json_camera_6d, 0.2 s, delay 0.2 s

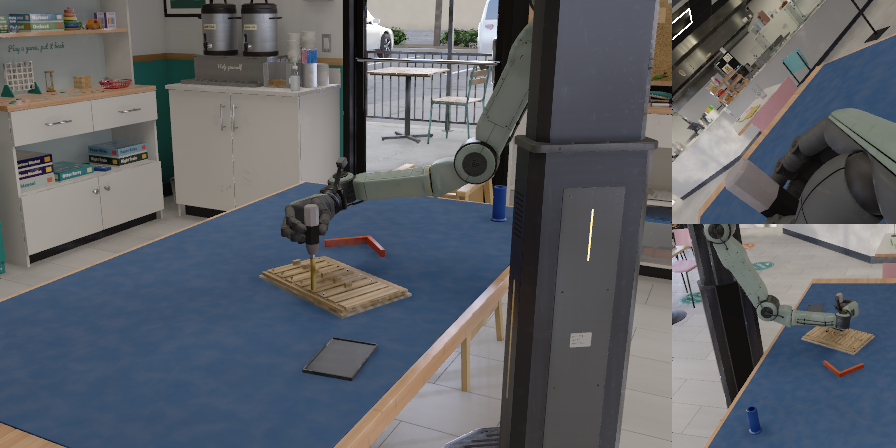R -54 14 1664, 21 45 -87, -98 15 -16, 23, tips 18 35 148, 31 76 150, 9 79 150, -14 52 67. Base. Camera 637, -1 -96 -28
{"arm": {"position": [-0.054, 0.014, 1.664], "rotation": [-0.054, -0.882, -0.467, -0.976, 0.146, -0.162], "gripper": 0.023, "thumb": [0.018, 0.035, 0.148], "index": [0.031, 0.076, 0.150], "middle": [0.009, 0.079, 0.150], "ring": [-0.014, 0.052, 0.067]}, "base": [0.000, 0.000, 0.000]}

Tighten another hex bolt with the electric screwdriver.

{"arm": {"position": [-0.054, 0.019, 1.665], "rotation": [-0.061, -0.879, -0.473, -0.975, 0.153, -0.159], "gripper": 0.008, "thumb": [0.022, 0.074, 0.133], "index": [0.028, 0.056, 0.143], "middle": [0.007, 0.059, 0.142], "ring": [-0.014, 0.052, 0.067]}, "base": [0.000, 0.000, 0.000]}
